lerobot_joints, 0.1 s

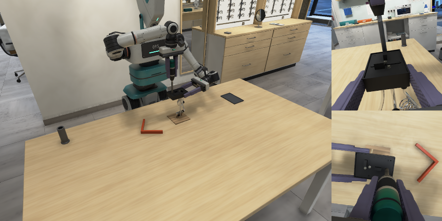R joints 114 22 -88 96 -66 99 82, 405 -55 315, 0 0 -100, -9 -100 0, 34. L joints 21 29 -23 101 -71 73 -67, 413 13 182, -7 -98 -17, -100 7 0, 75. Torso joints 335. Base. Camera 1342 -708 784, -71 46 -53, 56 83 -3
{"right_j1.pos": 114.1, "right_j2.pos": 22.2, "right_j3.pos": -87.6, "right_j4.pos": 96.3, "right_j5.pos": -66.0, "right_j6.pos": 98.6, "right_j7.pos": 81.6, "right_grip.pos": 27, "left_j1.pos": 21.2, "left_j2.pos": 29.1, "left_j3.pos": -22.7, "left_j4.pos": 100.8, "left_j5.pos": -71.0, "left_j6.pos": 72.5, "left_j7.pos": -67.3, "left_grip.pos": 59, "t1.pos": 335.2, "forward.pos": 0.0, "left.pos": 0.0, "turn_left.pos": 0.0}

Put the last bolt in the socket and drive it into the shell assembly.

{"right_j1.pos": 113.7, "right_j2.pos": 22.0, "right_j3.pos": -87.9, "right_j4.pos": 96.2, "right_j5.pos": -66.3, "right_j6.pos": 98.3, "right_j7.pos": 81.5, "right_grip.pos": 19, "left_j1.pos": 21.0, "left_j2.pos": 29.0, "left_j3.pos": -22.8, "left_j4.pos": 100.4, "left_j5.pos": -71.2, "left_j6.pos": 72.6, "left_j7.pos": -67.8, "left_grip.pos": 51, "t1.pos": 334.7, "forward.pos": 0.1, "left.pos": 0.0, "turn_left.pos": 0.0}
